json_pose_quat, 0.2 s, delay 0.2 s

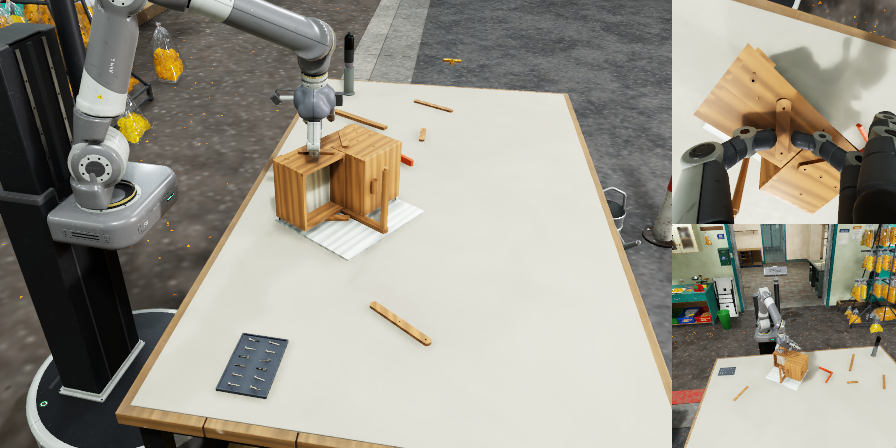R 513 222 194, -3 13 -99, -19 97 13, 16, tips 0 -21 158, 30 118 163, 0 19 160, -30 125 157. Base. Camera 883 -1075 855, -20 81 -55, 97 24 0
{"arm": {"position": [0.513, 0.222, 0.194], "rotation": [0.010, 0.096, -0.993, -0.065], "gripper": 0.016, "thumb": [0.000, -0.021, 0.158], "index": [0.030, 0.118, 0.163], "middle": [0.000, 0.019, 0.160], "ring": [-0.030, 0.125, 0.157]}, "base": [0.000, 0.000, 0.000]}

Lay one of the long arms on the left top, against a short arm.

{"arm": {"position": [0.535, 0.192, 0.215], "rotation": [0.008, 0.063, -0.996, -0.066], "gripper": 0.027, "thumb": [0.000, -0.026, 0.158], "index": [0.030, 0.125, 0.157], "middle": [0.000, 0.024, 0.160], "ring": [-0.030, 0.124, 0.158]}}
